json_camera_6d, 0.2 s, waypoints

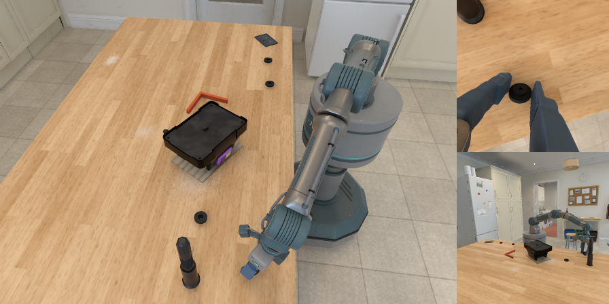R 80 291 853, -17 55 82, 65 -56 51, 40. Base. Camera 858, 0 -67 -74
{"arm": {"position": [0.080, 0.291, 0.853], "rotation": [-0.744, -0.615, 0.262, 0.647, -0.563, 0.514], "gripper": 0.040}, "base": [0.000, 0.000, 0.000]}

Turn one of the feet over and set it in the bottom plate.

{"arm": {"position": [0.080, 0.292, 0.854], "rotation": [-0.725, -0.553, 0.411, 0.687, -0.536, 0.491], "gripper": 0.037}, "base": [0.000, 0.000, 0.000]}
